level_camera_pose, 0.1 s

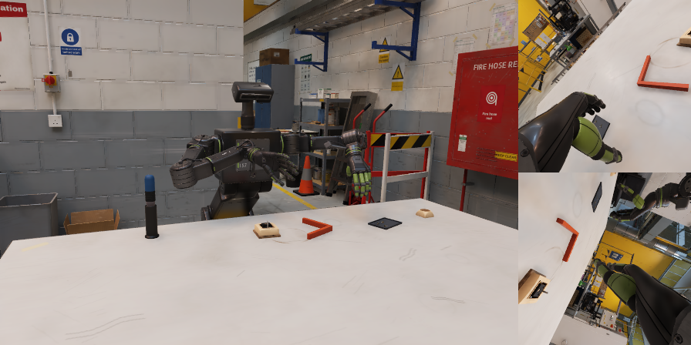R 46 279 1360, -7 32 -95, 100 -4 -8, 31, tips 68 88 87, 31 128 112, 6 140 115, -21 132 110, -46 111 95. L 373 348 1438, 1 100 0, -10 0 100, 85, tips 15 3 125, 21 -97 125, 4 -97 125, -12 -98 122, -28 -97 106. Base. Camera 468, 0 19 98, 100 -1 0
R511570590493532405600496492031t500500500i500500500m500500500r500500500l500500500 L593587610501600500490500600085t500500500i500500500m500500500r500500500l500500500 B500500500

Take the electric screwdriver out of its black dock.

R512575592493527404600500493032i501503496 L593587610501600500490500600086l500498500
